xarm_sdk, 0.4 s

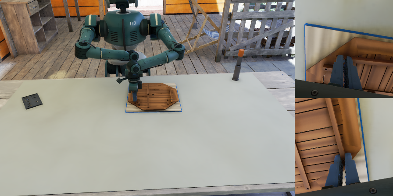R 322 59 31, 13 1 -99, 0 -100 -1, 7. L 480 60 40, 1 -1 -100, -99 11 -1, 5. Base. Camera 1610 94 793, -83 3 -55, 5 100 -1
right.set_servo_cartesian([322.3, 58.6, 31.1, -179.7, -7.5, 0.0])
right.set_gripper_position(55)
left.set_servo_cartesian([480.0, 60.0, 40.2, -179.6, -0.3, -96.3])
left.set_gripper_position(36)
base.move(0.0, 0.0, 0.0)

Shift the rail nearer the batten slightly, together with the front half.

right.set_servo_cartesian([324.3, 53.0, 36.1, -180.8, -7.5, -0.4])
right.set_gripper_position(0)
left.set_servo_cartesian([479.1, 62.0, 16.2, -180.3, -0.2, -94.4])
left.set_gripper_position(0)
base.move(0.0, -0.2, 0.0)
